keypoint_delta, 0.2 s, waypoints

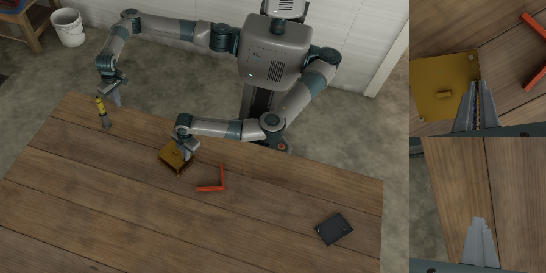R -378 1253 1039, 0 100 0, -59 0 -81, 0. L -54 1359 818, 0 100 1, 77 0 -64, 5. Base. Camera 1468, 2 82 57, 100 -2 0

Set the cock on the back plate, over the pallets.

R500500500502500503497500496 L500505497497500504504501498 B500500500
